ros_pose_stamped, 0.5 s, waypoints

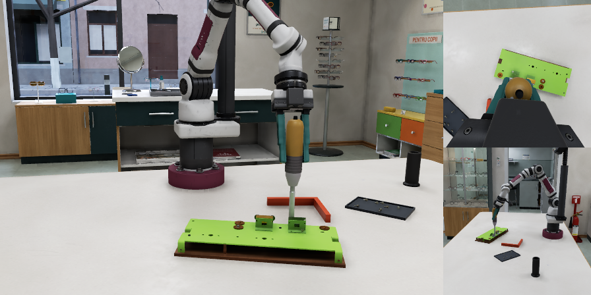R 470 120 179, 37 -6 -93, -17 -99 0, 35. Camera 1318 -231 385, -95 22 -20, 23 97 1
pose: {position: {x: 0.4705, y: 0.1196, z: 0.1789}, orientation: {x: 0.978, y: -0.085, z: 0.190, w: 0.016}}
gripper: {position: 0.0346}

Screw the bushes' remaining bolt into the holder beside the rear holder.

pose: {position: {x: 0.4696, y: 0.1119, z: 0.2135}, orientation: {x: 0.976, y: -0.086, z: 0.199, w: 0.015}}
gripper: {position: 0.0003}
